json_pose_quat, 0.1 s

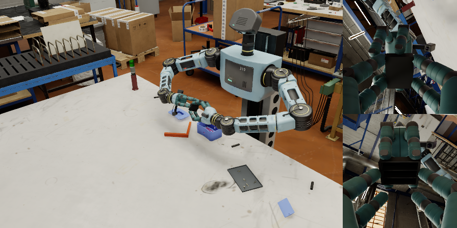R 432 -16 206, -9 99 13, -87 -1 -49, 47, tips 19 -31 131, 19 31 131, -19 24 130, -19 -25 130. L 439 7 190, 0 -100 0, 50 0 -87, 30, tips 19 22 131, 19 -24 131, -19 -23 131, -19 23 131. Base. Camera 1293 983 929, -50 -70 -51, -79 61 -6
{"right": {"position": [0.432, -0.016, 0.206], "rotation": [0.634, -0.582, 0.305, 0.407], "gripper": 0.047, "thumb": [0.019, -0.031, 0.131], "index": [0.019, 0.031, 0.131], "middle": [-0.019, 0.024, 0.130], "ring": [-0.019, -0.025, 0.130]}, "left": {"position": [0.439, 0.007, 0.190], "rotation": [0.184, 0.181, 0.683, -0.683], "gripper": 0.030, "thumb": [0.019, 0.022, 0.131], "index": [0.019, -0.024, 0.131], "middle": [-0.019, -0.023, 0.131], "ring": [-0.019, 0.023, 0.131]}, "base": [0.000, 0.000, 0.000]}

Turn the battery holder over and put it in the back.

{"right": {"gripper": 0.032, "thumb": [0.019, -0.024, 0.130], "index": [0.019, 0.023, 0.130], "middle": [-0.019, 0.022, 0.130], "ring": [-0.019, -0.022, 0.130]}, "left": {"gripper": 0.016, "thumb": [0.019, 0.011, 0.128], "index": [0.019, -0.004, 0.123], "middle": [-0.019, -0.005, 0.124], "ring": [-0.019, 0.005, 0.125]}}
